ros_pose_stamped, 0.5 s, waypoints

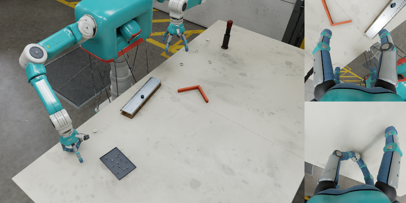R 338 -650 13, 2 8 -100, -31 -95 -8, 8, tips 0 -11 121, 83 0 118, 0 11 121, -83 0 118. L 419 12 279, 0 0 -100, 0 -100 0, 126, tips 0 73 123, 73 0 123, 0 -73 123, -73 0 123. Base. Camera 1113 -1037 1091, -45 56 -70, 78 63 0
right_pose: {position: {x: 0.3384, y: -0.6498, z: 0.0132}, orientation: {x: -0.987, y: 0.157, z: -0.006, w: 0.041}}
right_gripper: {position: 0.0085}
right_thumb: {thumb_x: 0.0000, thumb_y: -0.0106, thumb_z: 0.1211}
right_index: {index_x: 0.0832, index_y: 0.0000, index_z: 0.1178}
right_middle: {middle_x: 0.0000, middle_y: 0.0113, middle_z: 0.1206}
right_ring: {ring_x: -0.0831, ring_y: 0.0000, ring_z: 0.1178}
left_pose: {position: {x: 0.4188, y: 0.0116, z: 0.2794}, orientation: {x: -1.000, y: 0.000, z: 0.001, w: 0.001}}
left_gripper: {position: 0.1261}
left_thumb: {thumb_x: 0.0000, thumb_y: 0.0727, thumb_z: 0.1231}
left_index: {index_x: 0.0728, index_y: 0.0000, index_z: 0.1231}
left_middle: {middle_x: 0.0000, middle_y: -0.0728, middle_z: 0.1231}
left_ring: {ring_x: -0.0728, ring_y: 0.0000, ring_z: 0.1231}
base: {forward: 0.0000, left: 0.0000, turn_left: 0.000}

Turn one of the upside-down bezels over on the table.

right_pose: {position: {x: 0.3388, y: -0.6491, z: 0.0143}, orientation: {x: -0.987, y: 0.158, z: 0.003, w: -0.002}}
right_gripper: {position: 0.0034}
right_thumb: {thumb_x: 0.0000, thumb_y: -0.0086, thumb_z: 0.1201}
right_index: {index_x: 0.0851, index_y: 0.0000, index_z: 0.1169}
right_middle: {middle_x: 0.0000, middle_y: 0.0082, middle_z: 0.1196}
right_ring: {ring_x: -0.0850, ring_y: 0.0000, ring_z: 0.1169}
left_pose: {position: {x: 0.4189, y: 0.0116, z: 0.2794}, orientation: {x: -1.000, y: 0.000, z: 0.001, w: 0.001}}
